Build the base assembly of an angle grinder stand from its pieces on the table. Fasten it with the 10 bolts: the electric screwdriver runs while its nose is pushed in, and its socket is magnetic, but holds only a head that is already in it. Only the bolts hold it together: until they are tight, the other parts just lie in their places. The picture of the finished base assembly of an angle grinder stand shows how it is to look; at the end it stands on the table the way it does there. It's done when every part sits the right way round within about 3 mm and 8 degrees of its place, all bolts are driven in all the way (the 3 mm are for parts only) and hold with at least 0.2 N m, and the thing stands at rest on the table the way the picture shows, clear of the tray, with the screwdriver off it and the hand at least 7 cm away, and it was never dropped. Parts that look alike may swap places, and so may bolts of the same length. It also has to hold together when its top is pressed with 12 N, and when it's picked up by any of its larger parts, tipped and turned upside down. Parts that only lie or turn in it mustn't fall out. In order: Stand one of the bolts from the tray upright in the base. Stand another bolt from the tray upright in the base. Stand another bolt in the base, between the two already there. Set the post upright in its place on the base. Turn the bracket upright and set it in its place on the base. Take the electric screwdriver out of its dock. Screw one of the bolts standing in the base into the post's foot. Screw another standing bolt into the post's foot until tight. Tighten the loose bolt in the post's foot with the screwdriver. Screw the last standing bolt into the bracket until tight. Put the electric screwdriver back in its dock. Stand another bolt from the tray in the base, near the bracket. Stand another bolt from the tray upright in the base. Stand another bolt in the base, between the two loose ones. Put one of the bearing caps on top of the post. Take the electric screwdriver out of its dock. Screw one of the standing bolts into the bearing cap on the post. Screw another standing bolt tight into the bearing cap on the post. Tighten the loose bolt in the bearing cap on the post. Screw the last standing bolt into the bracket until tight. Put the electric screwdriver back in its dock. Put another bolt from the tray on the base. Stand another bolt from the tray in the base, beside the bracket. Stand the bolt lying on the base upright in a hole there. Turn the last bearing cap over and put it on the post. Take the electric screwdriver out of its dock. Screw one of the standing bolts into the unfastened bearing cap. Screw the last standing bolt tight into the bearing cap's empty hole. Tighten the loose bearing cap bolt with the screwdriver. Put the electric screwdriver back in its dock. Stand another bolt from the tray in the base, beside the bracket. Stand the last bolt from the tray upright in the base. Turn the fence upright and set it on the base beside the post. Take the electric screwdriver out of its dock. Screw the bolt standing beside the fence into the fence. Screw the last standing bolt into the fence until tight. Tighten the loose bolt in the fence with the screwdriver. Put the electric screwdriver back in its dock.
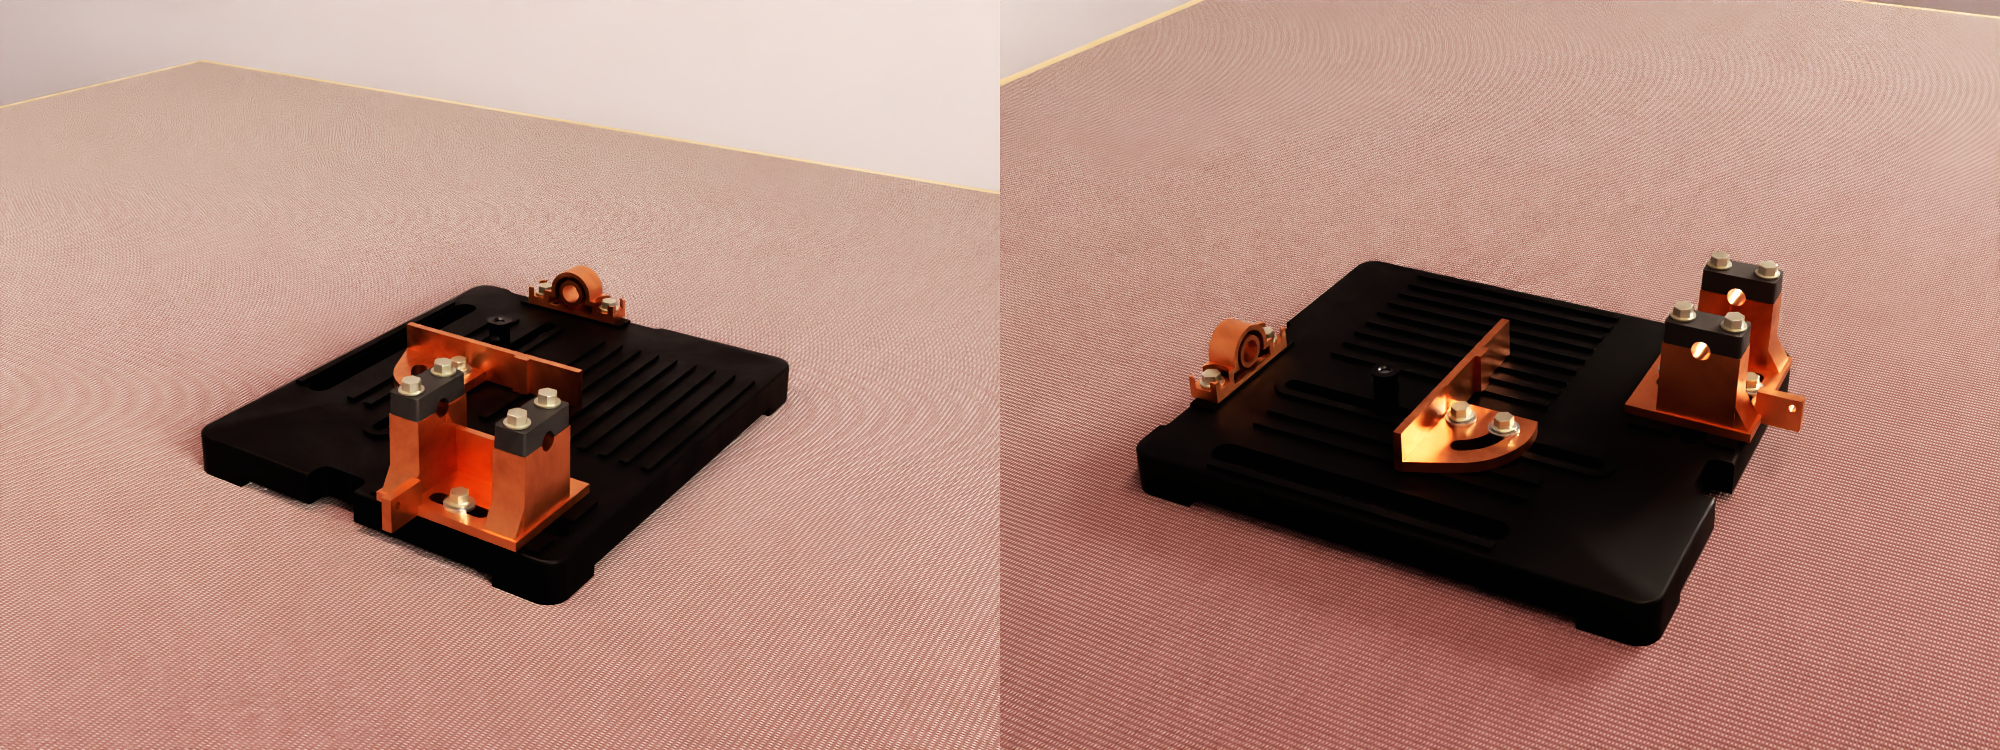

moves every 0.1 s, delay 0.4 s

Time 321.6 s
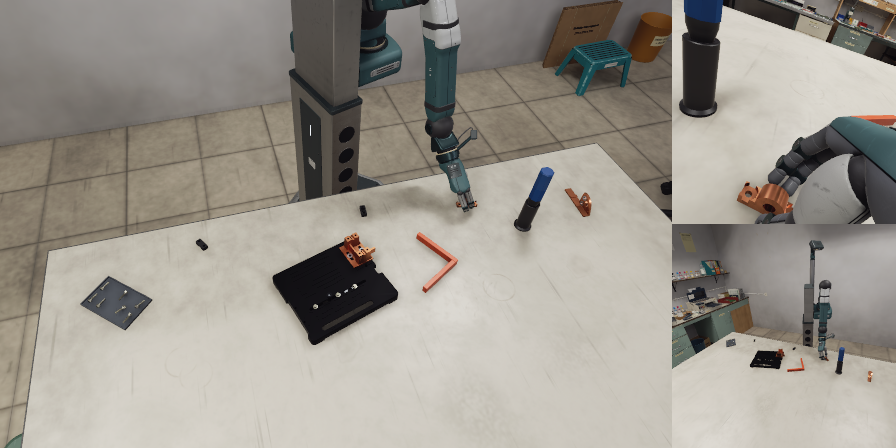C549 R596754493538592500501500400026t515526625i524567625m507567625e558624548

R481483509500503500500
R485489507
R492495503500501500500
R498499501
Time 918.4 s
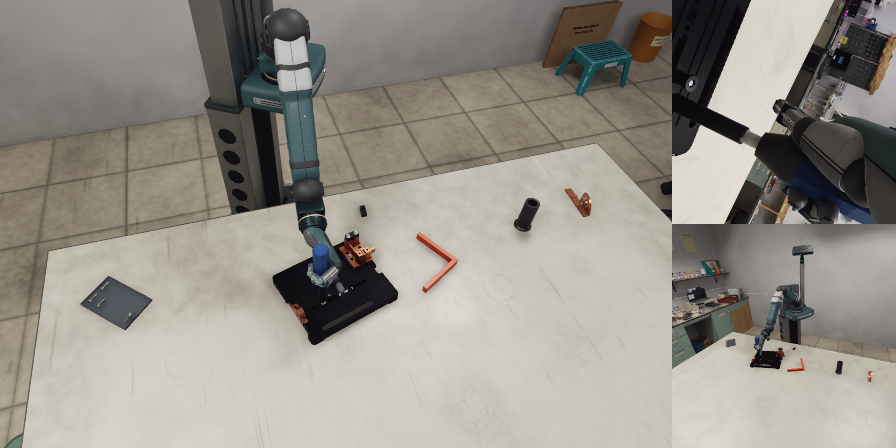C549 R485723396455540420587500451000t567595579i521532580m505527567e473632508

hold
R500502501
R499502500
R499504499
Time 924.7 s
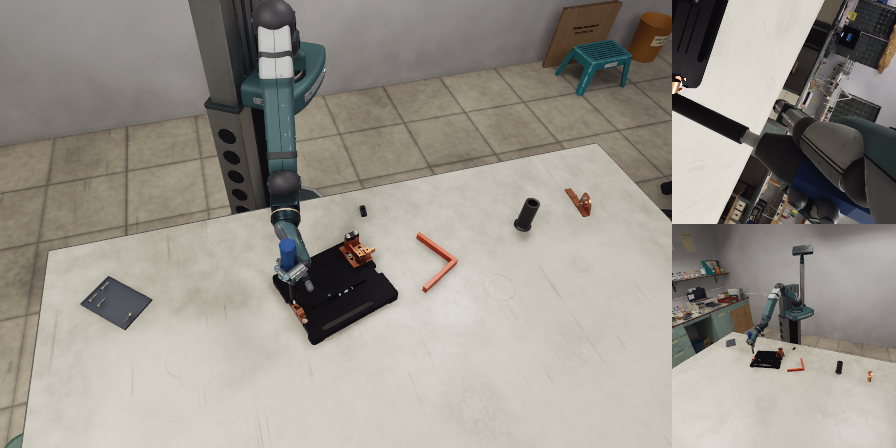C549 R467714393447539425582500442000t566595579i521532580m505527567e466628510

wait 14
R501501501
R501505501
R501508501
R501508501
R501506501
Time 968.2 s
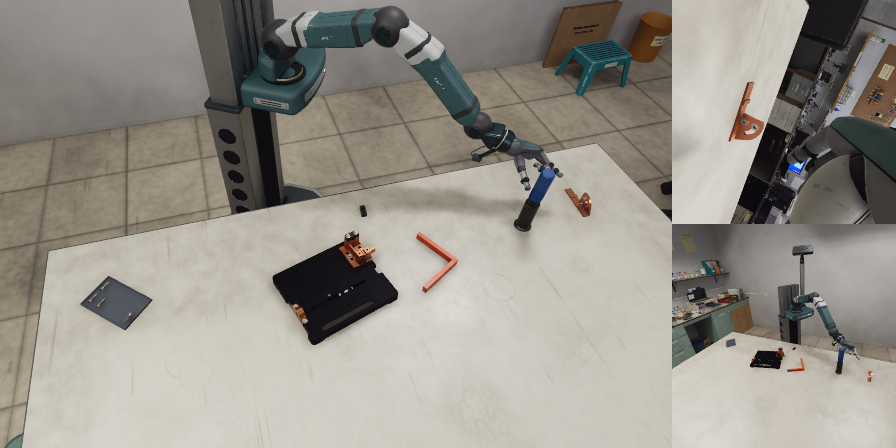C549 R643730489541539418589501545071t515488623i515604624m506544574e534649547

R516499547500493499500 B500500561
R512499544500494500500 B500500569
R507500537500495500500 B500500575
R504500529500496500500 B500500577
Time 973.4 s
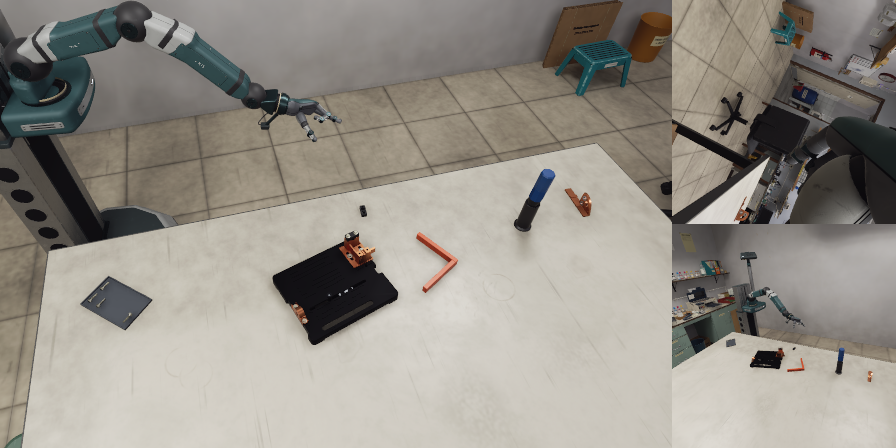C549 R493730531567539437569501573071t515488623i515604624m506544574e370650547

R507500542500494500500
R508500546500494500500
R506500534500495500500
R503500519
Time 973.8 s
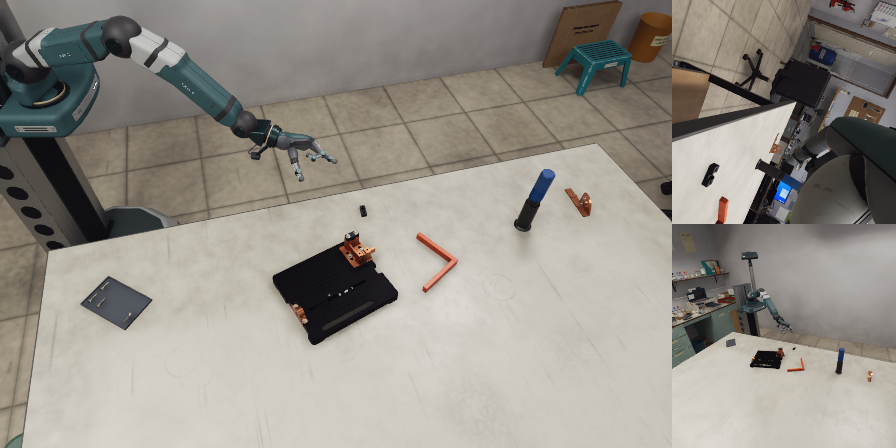C549 R488730502557539428578501563071t515488623i515604624m506544574e369650535

hold
R501500503
hold
R500500501500500500500
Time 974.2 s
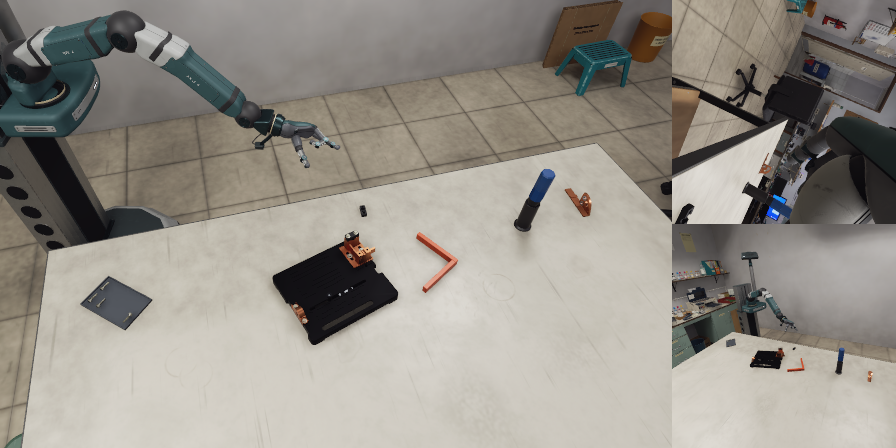C549 R490730517562539433573501568071t515488623i515604624m506544574e370650540

hold
R500500500
hold
hold
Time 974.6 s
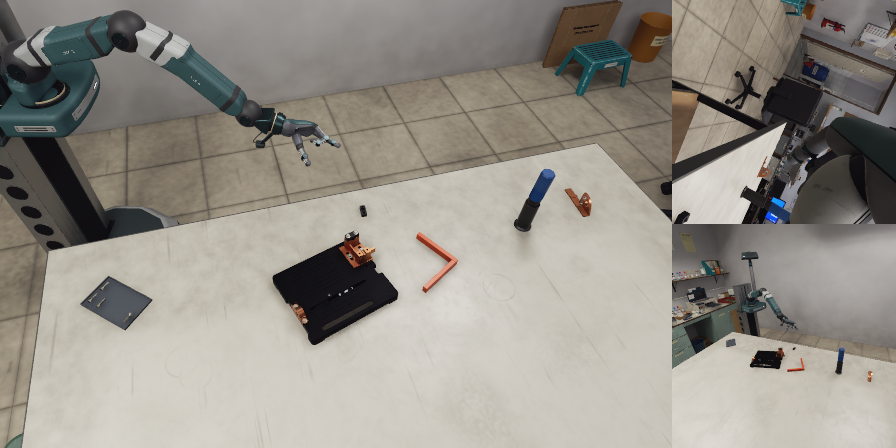C549 R491730518563540433573501569071t515488623i515604624m506544574e370650541

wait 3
R499500499i500501500
R498501495501501500500
R495502488502502501500t500502501i500499500
R490503478503504502500
R485503469505506502500t500504501i500497501
R481504461506508503500t500503501
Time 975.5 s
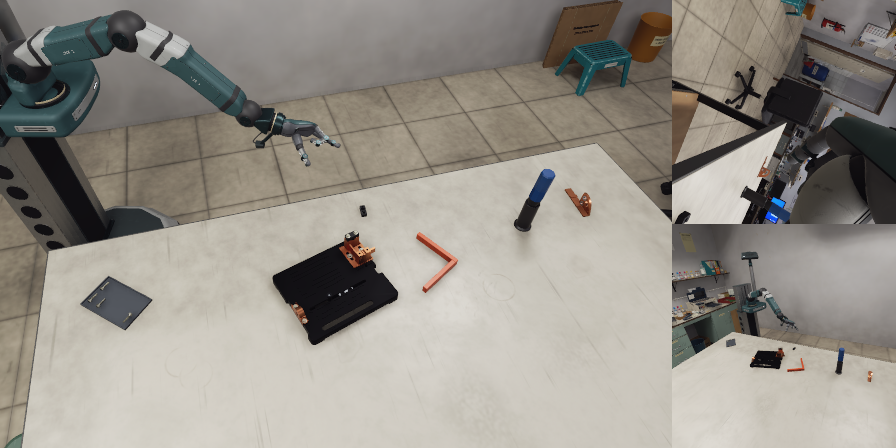C549 R490730517562540433573501568072t515488623i515605624m506544574e370650541

R478505457507509503500t500504501i500496501
R475505455507510503500t500505501i500493501
R474504456507510503500t500511502i500487502m500500498
R474504456507510503500t500524502i501476502m500500497
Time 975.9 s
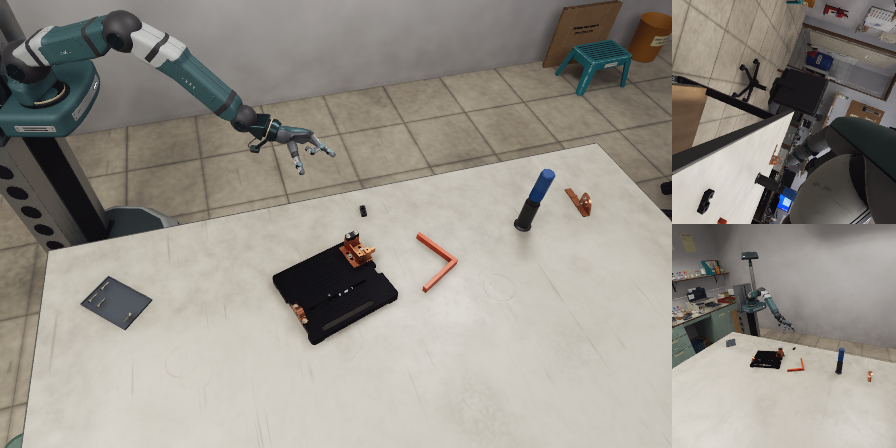C549 R485732505555546430579499562067t515491624i515603625m506544574e368647536

R473504456507510502500t500525502i501476501m500500497
R471505457507511502500t501533497i502468496m500500497
R470505458507511502500t501522497i501480496m500500497
R471505459507511502500t501512496i501490496m500500497
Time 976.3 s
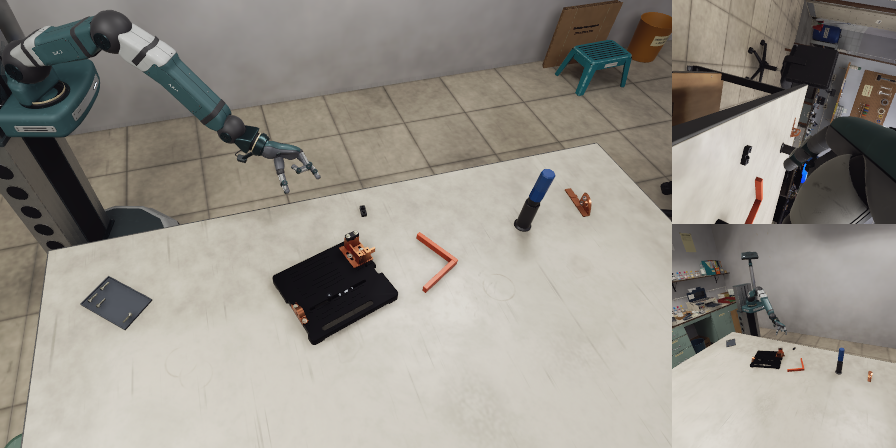C549 R474734488543555429587497550049t516502626i515588627m506544572e365643528

R471505459507511502500t499473500i498529501m500499504
R470505459507511502500m500500506
R468504460507511502500t499476499i498523498
R467504462507511502500t500493497i500507499
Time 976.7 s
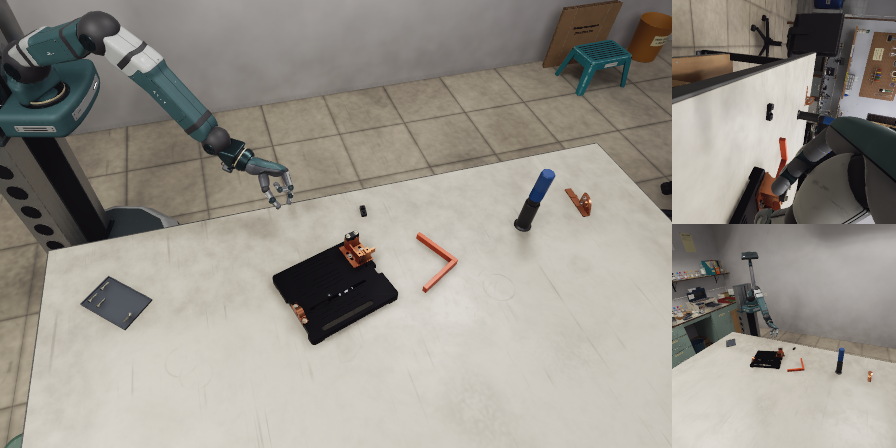C549 R460737469530564429594494534004t516533624i517560623m506544568e361641521

R466505464507511501500t500506499i500494500m500500499
R465506466507511501500t501520498i501481499m500500497
R464505468507511501500t501522499i501478498
R464504469507511501500t503529495i503472494m500500497
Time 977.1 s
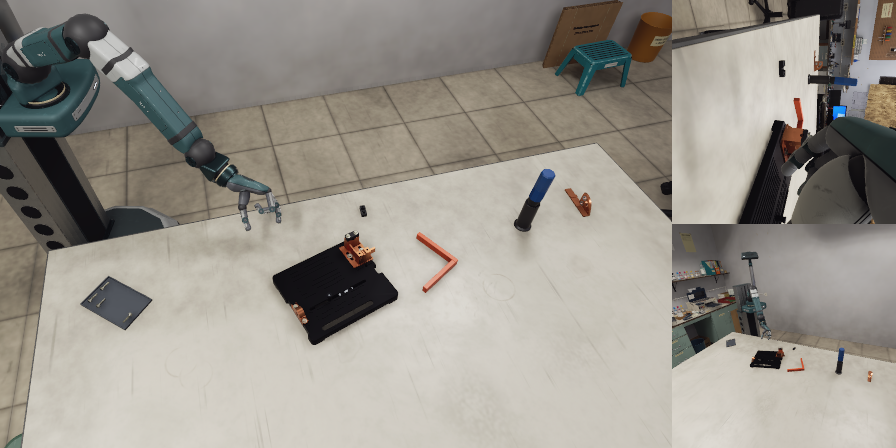C549 R447739454517572433598494518045t515506623i515588624m506544574e356639514

R464504471507511500500t502519496i502483495m500500497
R464504472507511500500t501513496i501489496m500500497
R462505473507512500500t500502499i500499500m500500497
R461505474507512500500t500500499i500501501m500500497
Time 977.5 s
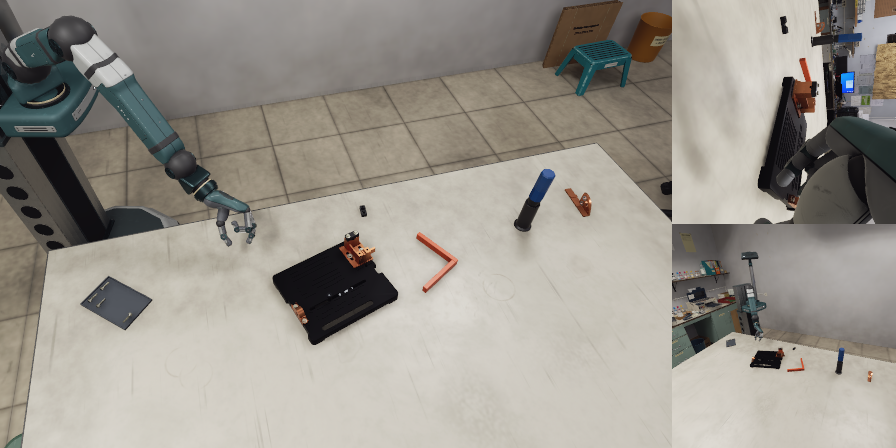C549 R434741443507578437600494504011t517528622i517565622m506544571e351637507

R460504475506512500500t500497501i500502501m500500497
R460503476506511500500t500499500i500500499m500500497
R460503477507512500500t500499501i500501500m500500497
R459504479507512500500t500501500i500499500m500500497
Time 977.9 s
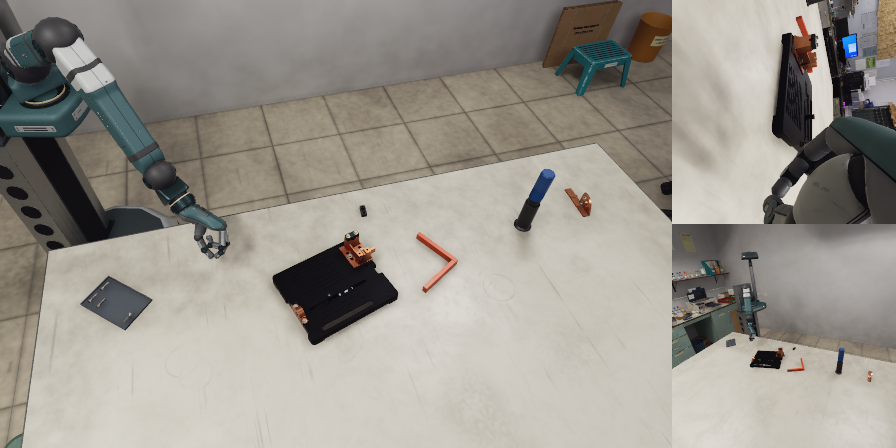C549 R416744431497584446599494485000t518539619i518556620m506544567e345635502

R459505480506512500500t500499500i500501501m500500497
R458505481506512499500t500501499i500499500m500501498
R458505482506513499500t500499500i500501500m500501498
R458504483506512499500t500501500i500499500m500501499
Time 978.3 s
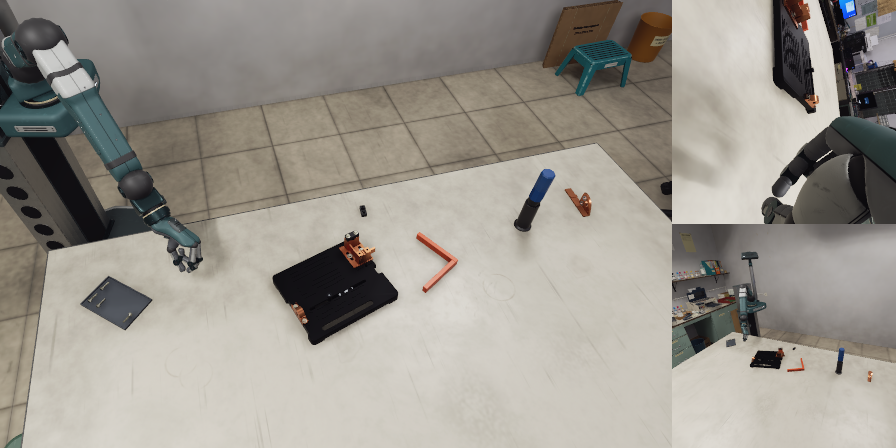C549 R402745424490588454595495470000t518538619i518557620m506544564e339633497

R459504484506512499500t500499500i500501500m500501499
R459506485507512499500t500501500i500499500m500501500
R458506486507513499500t500499500i500501500
R458507488506513499500t500501500i500499500m500500501
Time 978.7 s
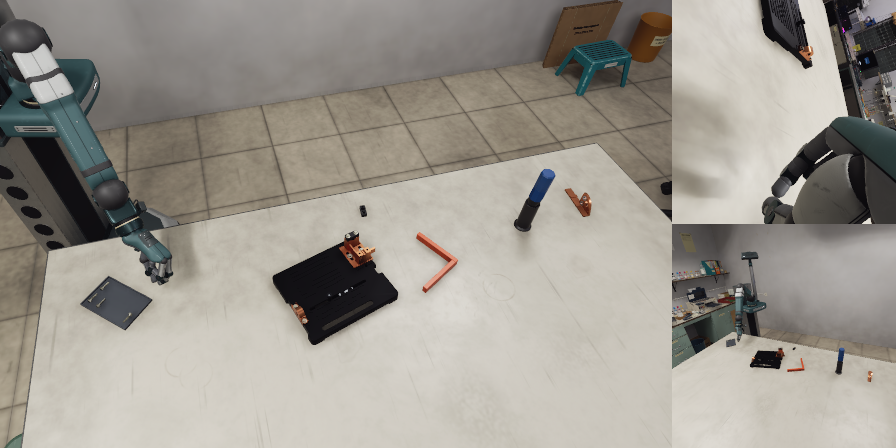C549 R383747416484592466588497452000t518538619i518556620m506545561e332631493

R459506489505512499500t500499500i500501500m500500499
R462506491505511499500t500501500i500499500m500499500
R467504492505510499500t500499500i500501500m500500499
R476502494503507499500t500501500i500499500m500500501
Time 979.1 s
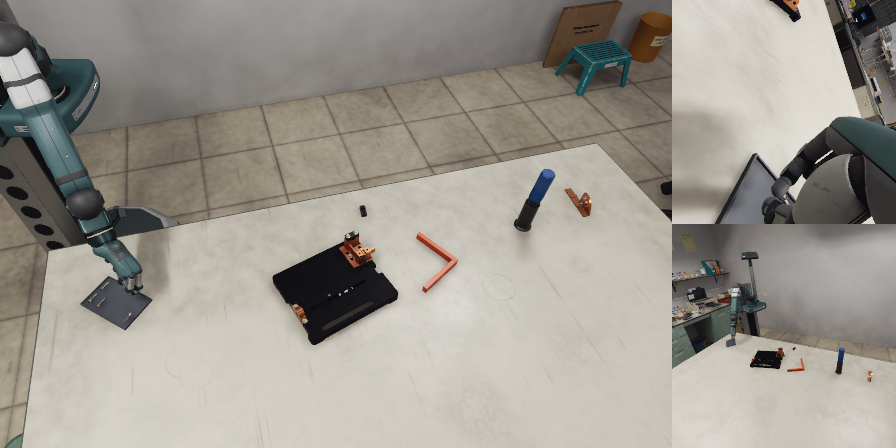C549 R368750412481595476579500438000t518538619i518556620m506546561e325631489

R485500496502504500500t501504498i501496498m500500501
R493500498501502500500t501505498
hold
Rm500500501
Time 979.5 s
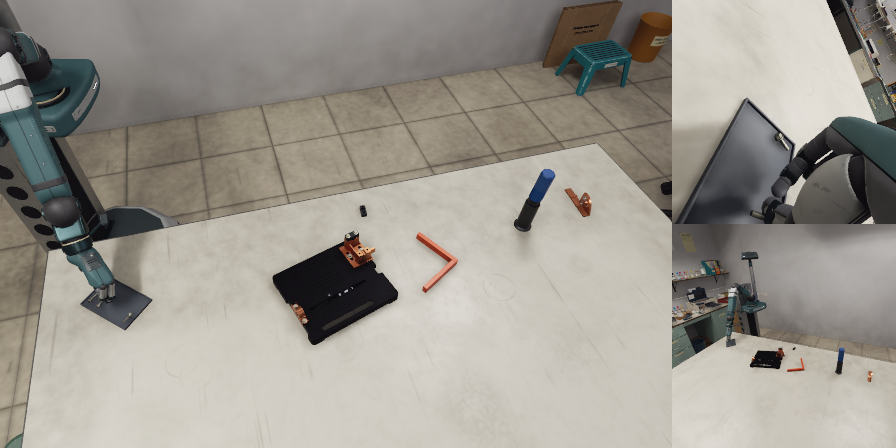C549 R355752410480597485569503428000t518538619i518556620m506546561e320631486

Rt500502500i500499500
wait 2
Rt500501500i500498499
Rt499497502i499503502m500499501
Rt498482507i498522508m500499505
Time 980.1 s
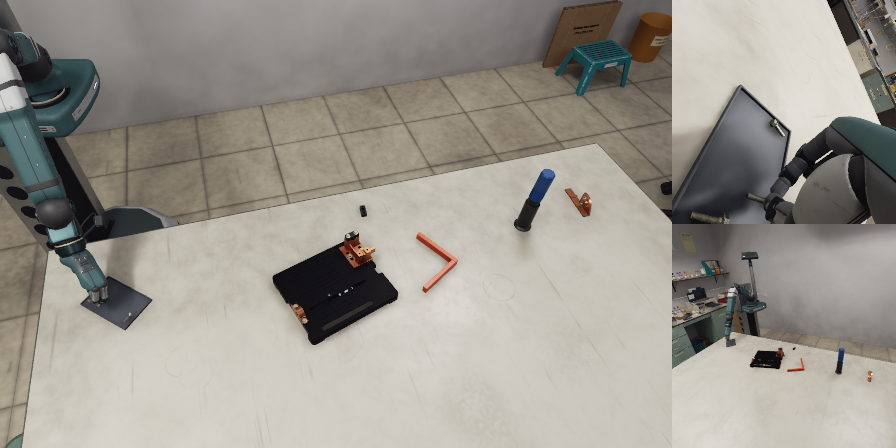C549 R353752409479597486568504427000t518541618i518554619m506545563e319630486

Rt497458507i497541507m500500508
Rt498458504i498542503m500499510
hold
Rt500484498
Ri500503499
hold
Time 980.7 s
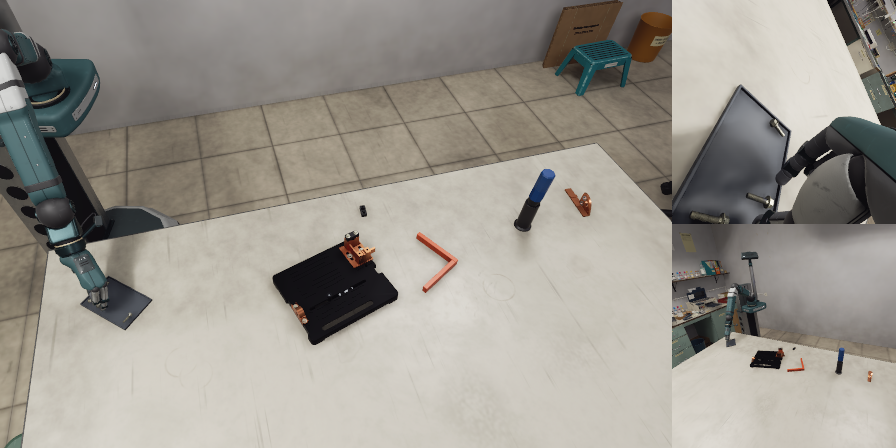C549 R353752409479597486568504427045t515508627i515591627m506544570e319630486

hold
hold
hold
hold
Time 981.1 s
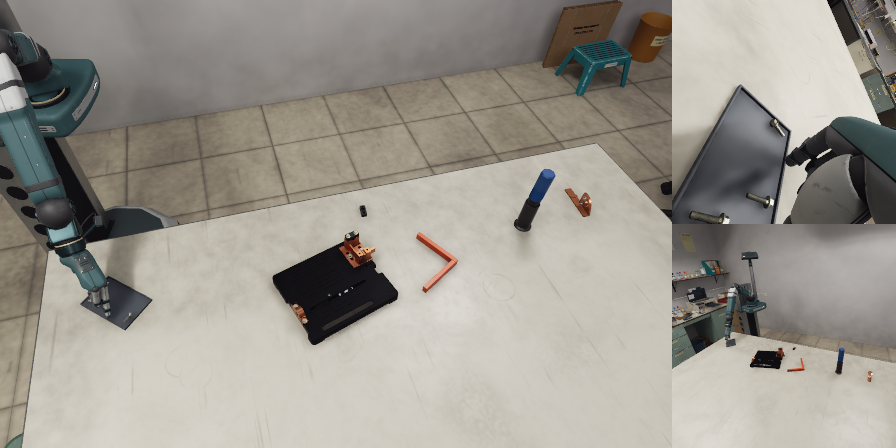C549 R353752409479597486568504427065t515492624i515600626m506543574e319630486

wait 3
Rt500509500i500495499
Rt500512499i500491500
Rt500511497i500491498
Rt500509493i500490490
Rt500511485i500488483
Rt500511485i500489484
Rt501511489i501491491
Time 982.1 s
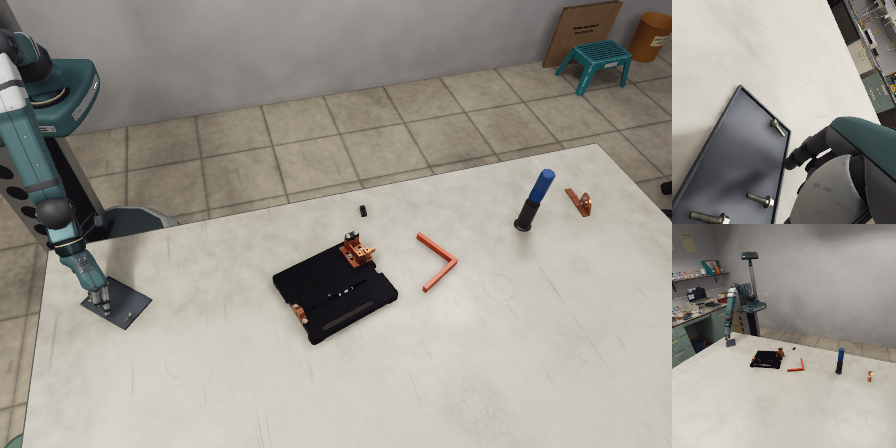C549 R353752409479597486568504427051t516502624i515592626m506543574e319630486

Rt501512495i501490497
Ri501488499
Rt501510499i501490500
Ri501495500
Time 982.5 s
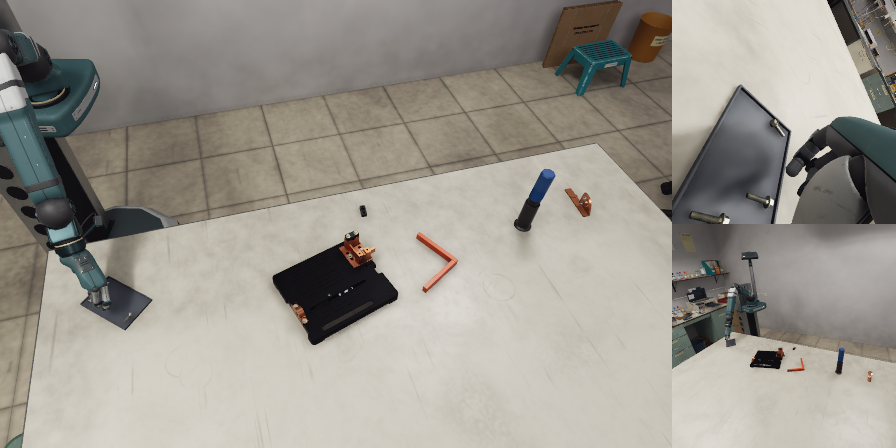C549 R353752409479597486568504427031t516515610i516577609m506543574e319630486

Rt501505500i501497500
Rt500499500i500499500
Rt500500498i501492497m500500499
Rt500509495i502486493m500500497
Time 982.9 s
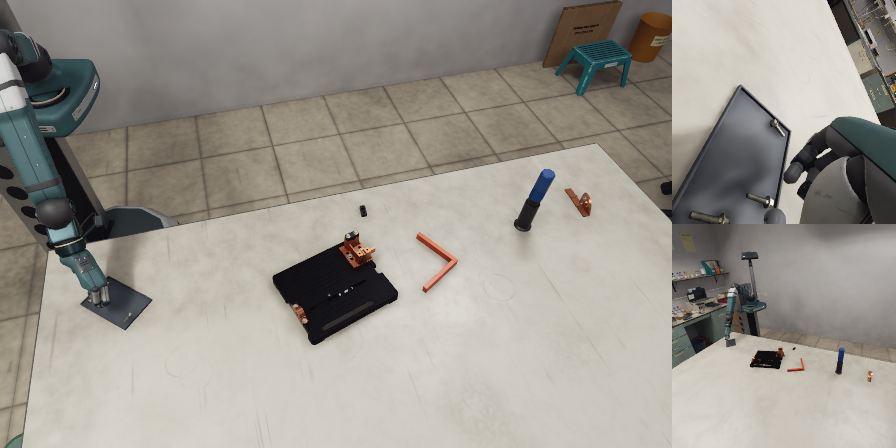C549 R353752409479597486568504427013t517527607i517565608m506543574e319630486

Rt502516492i504482490
Rt500497502i499506503m500500499
Rt500494504m500500502
Ri498512506
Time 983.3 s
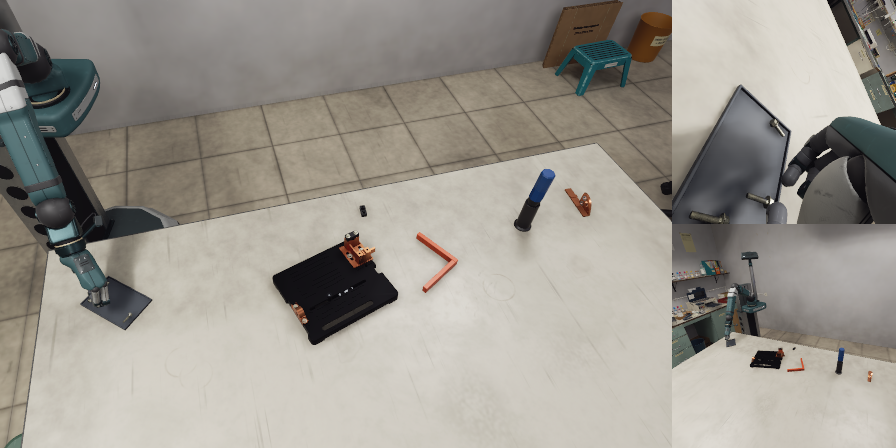C549 R353752409479597486568504427008t517529606i518560607m506543573e319630486

Rm500500502
hold
Rm500500501
hold
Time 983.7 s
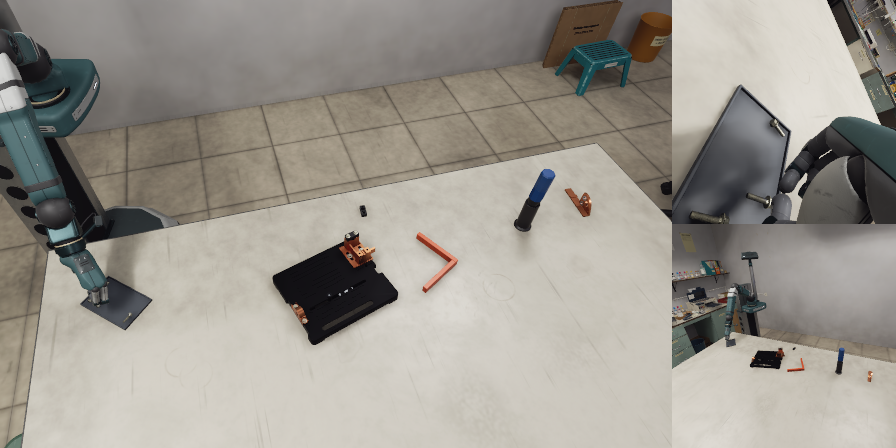C549 R353752409479597486568504427006t518531606i518561607m506543572e319630486

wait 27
R500502500
R499508499
R499514498
R500516499
R500513500
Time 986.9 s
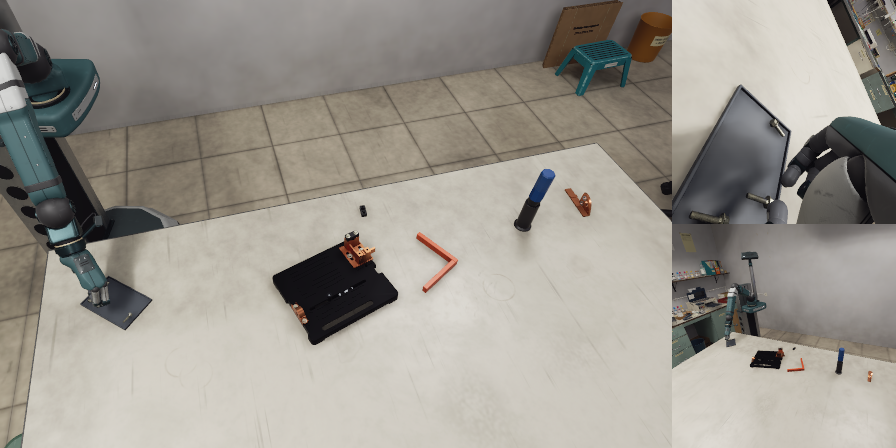C549 R353752409479597486568504427008t518530606i518563608m506543574e319631486

R500509500
R500505499
hold
hold
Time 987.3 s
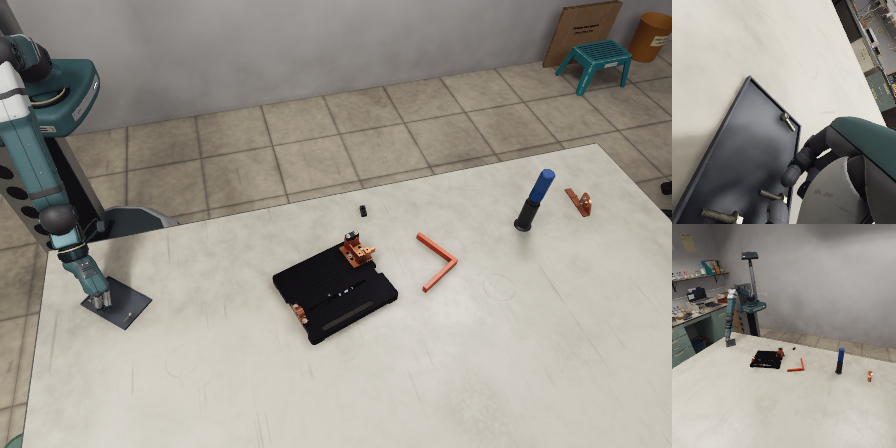C549 R353758409479597486568504427008t518530606i518563608m506543574e320635484

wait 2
Ri499501500
hold
Rt500502500i500498501
R500501500t500505500i500496501
hold
Rt500504500i501495500
Ri501495500
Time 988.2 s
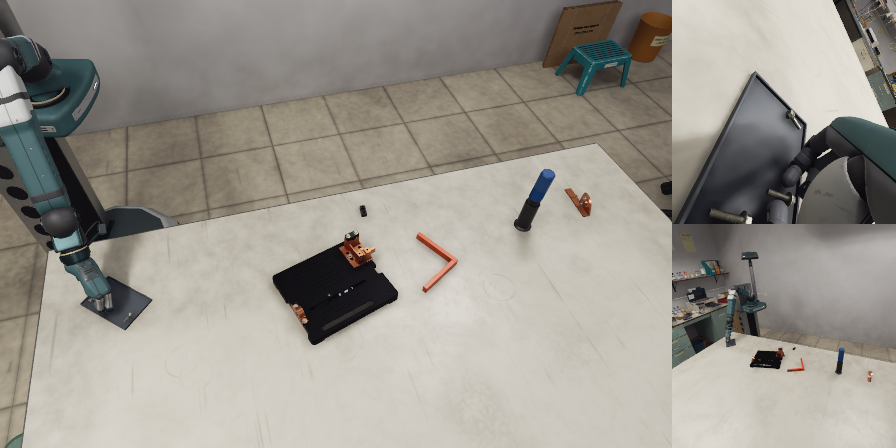C549 R353759409479597486568504427007t518531606i518563607m506543574e320636483

Ri501495500
Rt500496500i500495500
Rt500496500i500496500
Rt500501499i500499499
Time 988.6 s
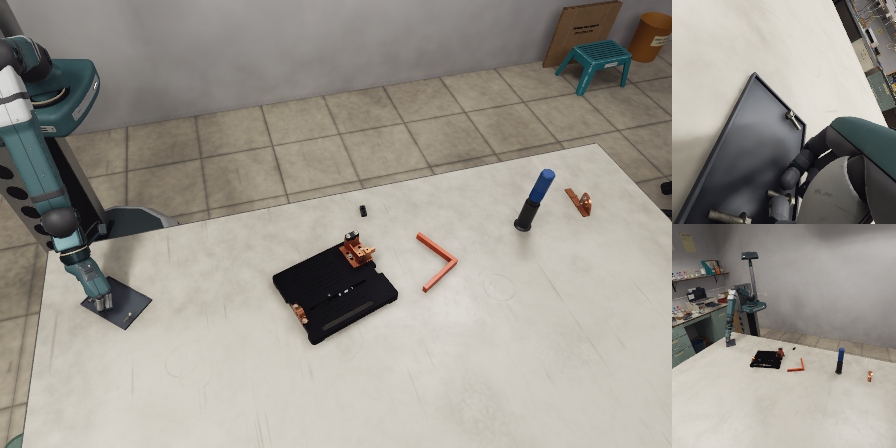C549 R354759409480597486568504427000t518536607i519557608m506543574e320636483

Rt501507497i501496497m500500497
Rt501511495i501493496
Rt501509495m500500497
Rt500509496i501493497m500500497
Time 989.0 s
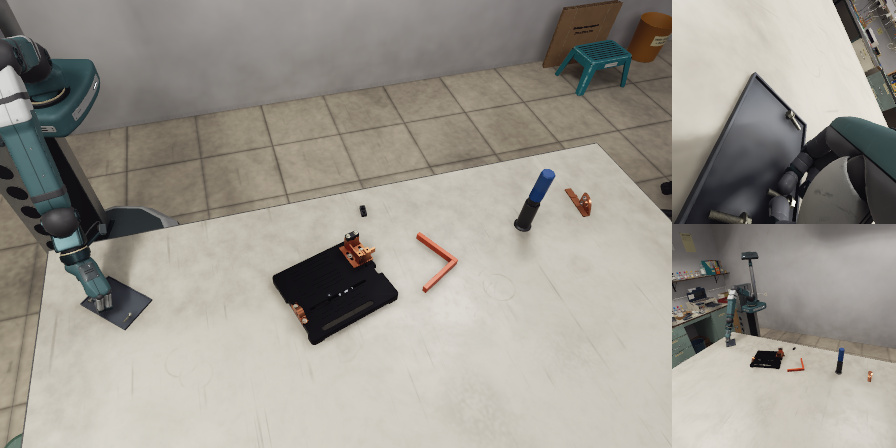C549 R354759409480597486568504427000t518533607i519553607m506543574e320636483

Ri502493496m500500497
Rm500500497
Rt501508496i501492495m500500497
Ri497494496m500500497
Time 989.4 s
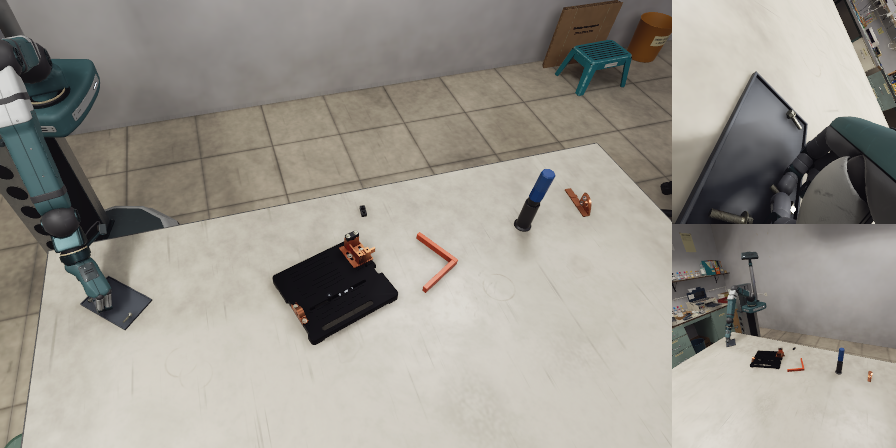C549 R353759409479597486568504427000t518537605i519552607m507543571e320636483

Rm500500497
Ri499493496m500500497
hold
R499500500m500501498
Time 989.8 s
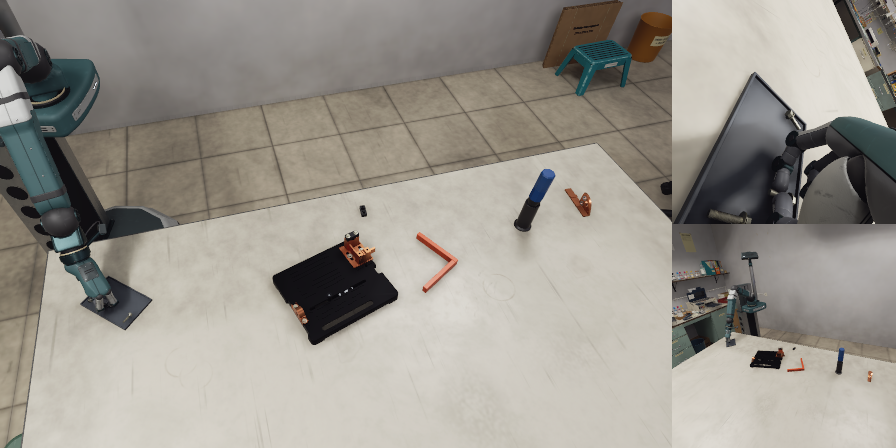C549 R354759409480597486568504427000t517538605i523551606m507544567e320636483

R499498500i500492495
R499494500t502508496m500501499
R499488499
R499486500
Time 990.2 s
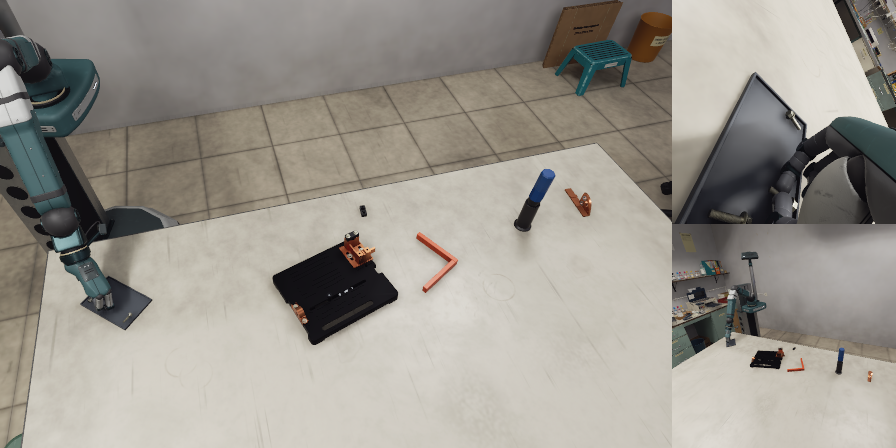C549 R353759409480597486568504427000t517538605i522552607m507544564e320635483

R500488500
R500493500
hold
hold
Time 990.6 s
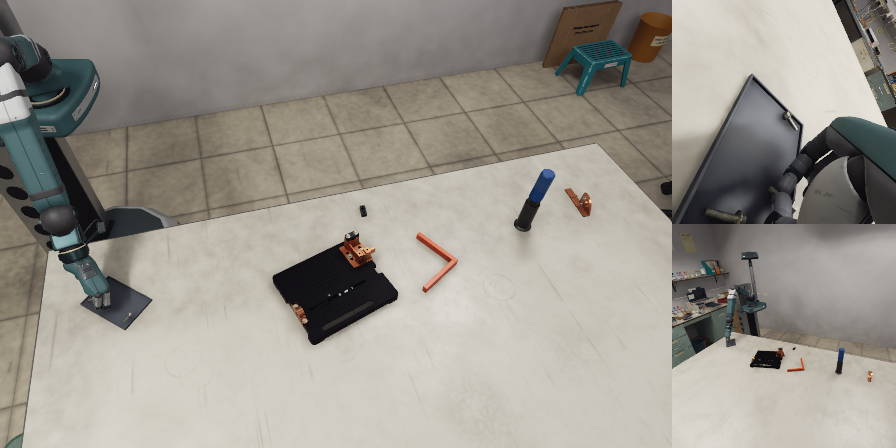C549 R353756409479597486568504427000t518538605i519552607m507545563e319633485

hold
hold
hold
hold
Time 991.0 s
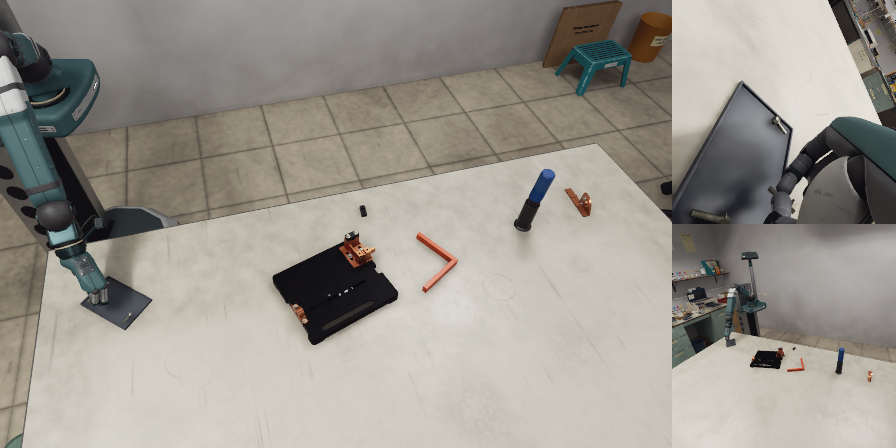C549 R353753409479597486568504427000t518538605i519552607m507545563e319632485

Ri502492494
hold
R500497500
R500493500
R499487500
R499481500
R500479500t502507497
R500482500
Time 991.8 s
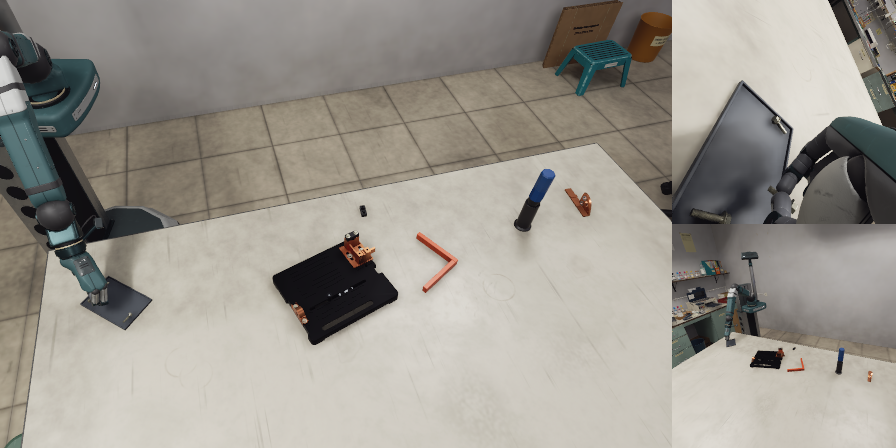C549 R353752409479597486568504427000t518538605i519552607m507545563e319631486

R500488500
hold
hold
hold
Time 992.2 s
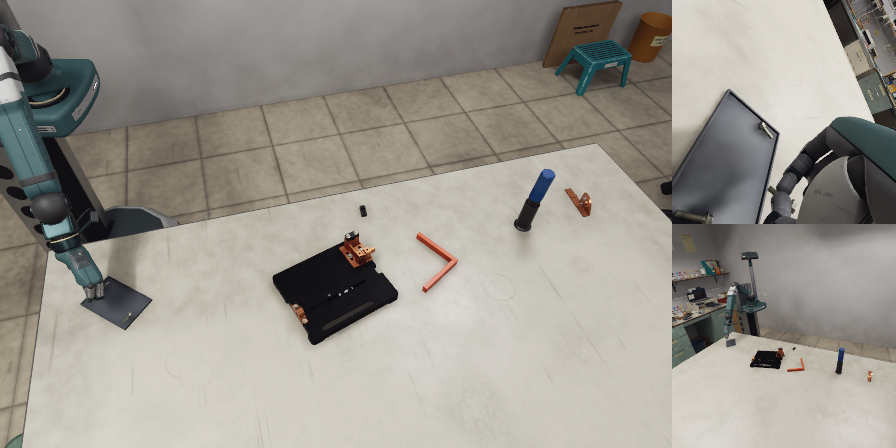C549 R353744409479597486568504427000t519538606i519552607m507545563e317626489

Rt500507497
hold
hold
B501500500
B507500500
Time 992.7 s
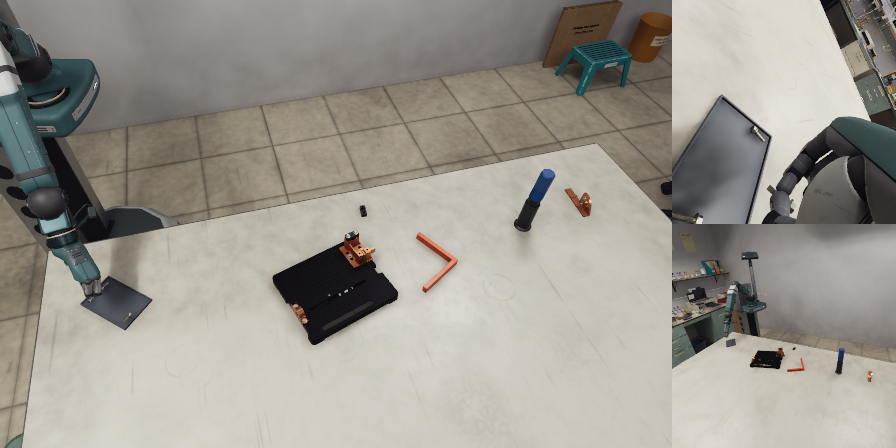C549 R353743409479597486568504427000t519538606i519552607m507545563e317625489

B517500500
B528500500
B539500499
R500500499 B549500499
